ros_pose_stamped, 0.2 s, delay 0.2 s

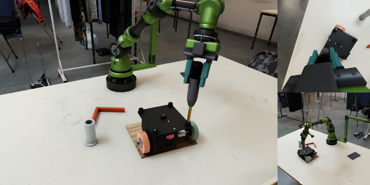R 554 9 267, 20 -29 -94, -86 -52 -2, 38. Camera 999 -427 557, -77 42 -49, 47 88 2
pose: {position: {x: 0.5538, y: 0.0093, z: 0.2668}, orientation: {x: 0.856, y: -0.485, z: 0.160, w: 0.080}}
gripper: {position: 0.0382}

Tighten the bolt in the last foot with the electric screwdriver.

pose: {position: {x: 0.5539, y: 0.0094, z: 0.2622}, orientation: {x: 0.856, y: -0.485, z: 0.159, w: 0.081}}
gripper: {position: 0.0284}
